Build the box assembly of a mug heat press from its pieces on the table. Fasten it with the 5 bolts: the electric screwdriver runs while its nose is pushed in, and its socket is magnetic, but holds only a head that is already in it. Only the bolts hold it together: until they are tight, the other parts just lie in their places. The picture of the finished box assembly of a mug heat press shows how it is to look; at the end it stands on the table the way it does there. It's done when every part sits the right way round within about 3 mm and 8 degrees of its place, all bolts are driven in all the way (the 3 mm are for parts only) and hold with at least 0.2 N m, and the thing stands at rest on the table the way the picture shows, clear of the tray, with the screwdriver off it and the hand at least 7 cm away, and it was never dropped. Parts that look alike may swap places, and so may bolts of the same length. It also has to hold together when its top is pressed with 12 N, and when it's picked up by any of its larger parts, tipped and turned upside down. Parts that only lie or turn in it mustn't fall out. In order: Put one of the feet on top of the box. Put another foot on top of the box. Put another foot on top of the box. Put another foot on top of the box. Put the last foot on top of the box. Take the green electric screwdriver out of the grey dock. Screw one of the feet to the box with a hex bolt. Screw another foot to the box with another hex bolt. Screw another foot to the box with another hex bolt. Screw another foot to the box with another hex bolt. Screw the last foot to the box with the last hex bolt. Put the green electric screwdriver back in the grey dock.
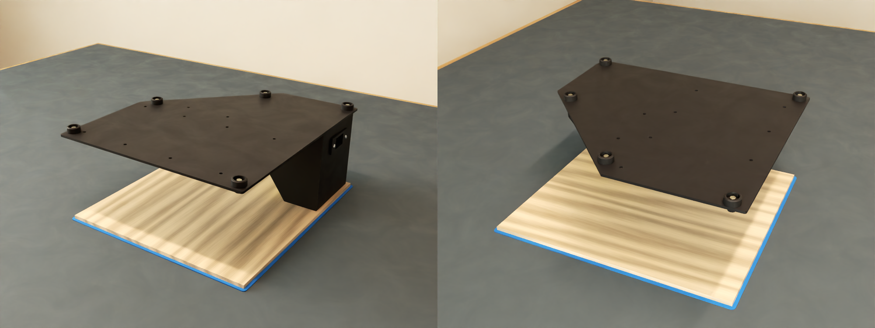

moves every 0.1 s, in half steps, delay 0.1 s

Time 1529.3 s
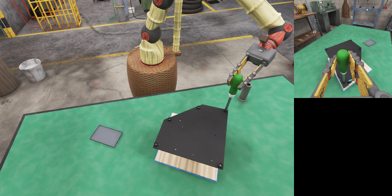C545 R586617387431548446438499579035e557533475

hold
hold
hold
hold
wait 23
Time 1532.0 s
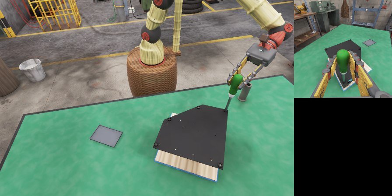C545 R586617387430548447439499579035e557533475

hold
hold
hold
hold
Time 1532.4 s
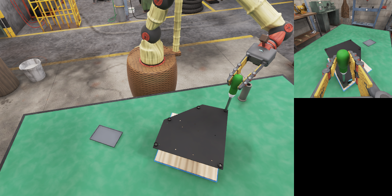C545 R586617387430548447439499579035e557533475

hold
hold
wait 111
R496498503
R497494501
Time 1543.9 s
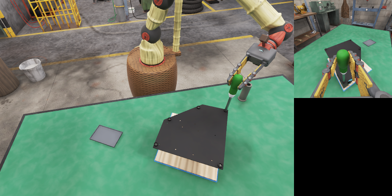C545 R586617387430548447439499579035e557533475

R497486501
R498480504
R502468508498498499500
R509454516498496499500
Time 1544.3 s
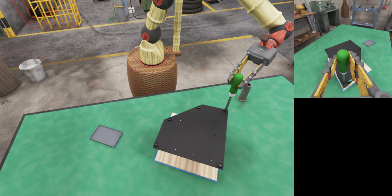C545 R587614387430548447439499579035e556532476

R523456533499492497500
R539466549500490500500
R559480564500486500500
R569492574500482500500
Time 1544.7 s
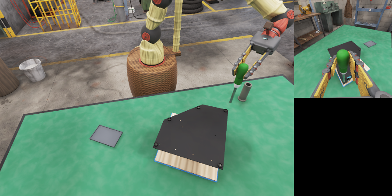C545 R594608396435548442433499574035e556529482

R573496579500480500500
R572496580500480500500
R572498578500482500500
R573500576500482500500
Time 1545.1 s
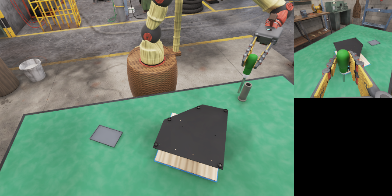C545 R610608412443548433423499564035e559529491

R573504576501482498500
R574508577501480498500
R571512575500480500500
R565516569500482500500
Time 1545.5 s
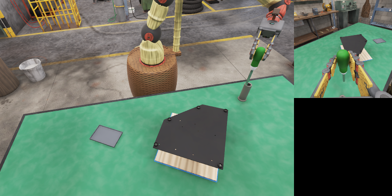C545 R625610427453548426415499553035e564531499

R549520556500486500500
R535524540501490498500
R516520520
R504512509
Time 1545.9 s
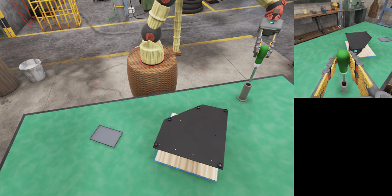C545 R634616436459548423412499547035e568533503

R498504504
hold
hold
hold
hold
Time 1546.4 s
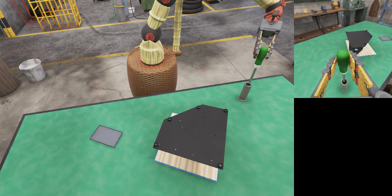C545 R634617436459549423412499547035e569534503

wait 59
R496500503
R496510503499498502500
R495524502
R495538502
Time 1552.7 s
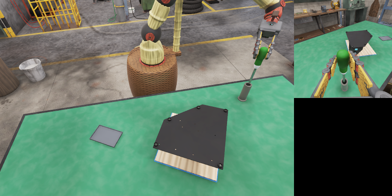C545 R634618436459548423411499546035e570535503

R497552501
R497560501
R499562502
R496562503
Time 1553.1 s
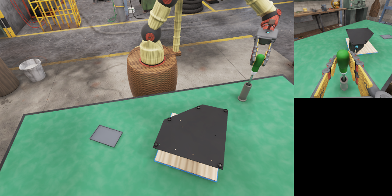C545 R634630436459548422411499546035e574540502

R495558504
R495550504
R496538503
R498528504
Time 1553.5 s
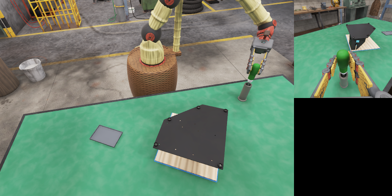C545 R634642436459548422411499546035e578545502

R499520502
R499512502
R497506501
hold
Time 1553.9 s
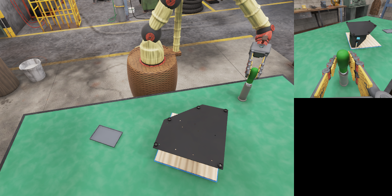C545 R634647436459548423411499546035e580547502

R496498503
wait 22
R496498503500500500525
hold
R495498502
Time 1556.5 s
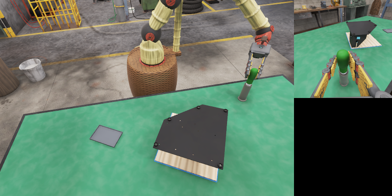C545 R634647436459548422411499546035e580547502

hold
hold
hold
hold
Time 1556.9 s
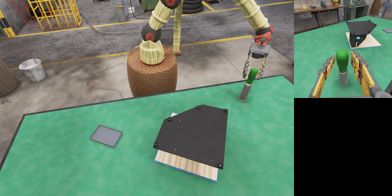C545 R633648437459548422411499546060e580547502

hold
R500494504
R502492508
R507486517
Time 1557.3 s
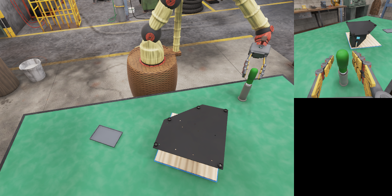C545 R634647437459548422411499546060e580547502

R512478529
R518466542
R522452548
R522440548
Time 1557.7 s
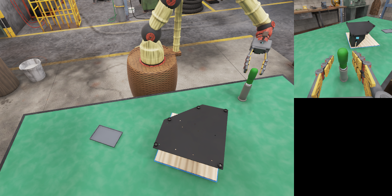C545 R637641444459548422411499546060e580546506

R518428542
R514430533
R506446522
R502468513
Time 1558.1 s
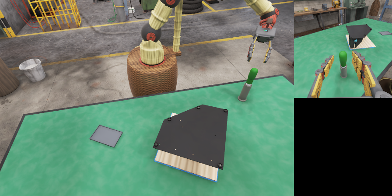C545 R641629451459548422411499546060e577541509

R500484504
hold
hold
hold
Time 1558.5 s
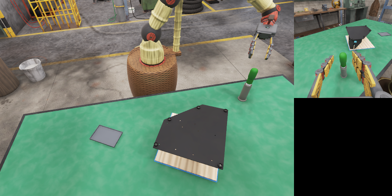C545 R641627451459548422411499546060e577541509

hold
hold
hold
hold
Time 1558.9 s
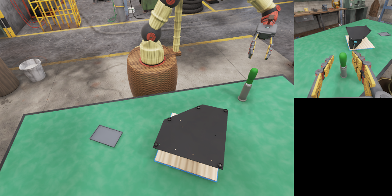C545 R641627452459548422411499546060e577541509

hold
hold
hold
hold
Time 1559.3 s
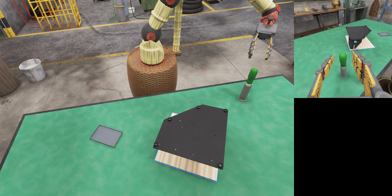C545 R641627451459548422411499546060e577541509

done
